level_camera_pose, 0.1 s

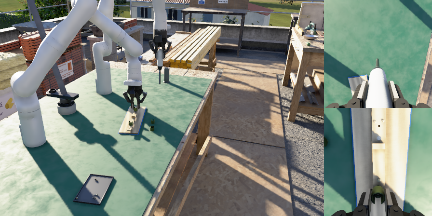R -138 640 1416, 0 100 0, -100 0 7, 19. L -6 411 1616, 1 100 0, 97 0 -22, 32. Camera 702, 0 42 91, 100 -1 0
R466660604500600500400500507019 L498603654501600500597500478032

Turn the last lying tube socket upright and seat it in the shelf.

R465661604500600500400500507000 L498603654501600500597500478000
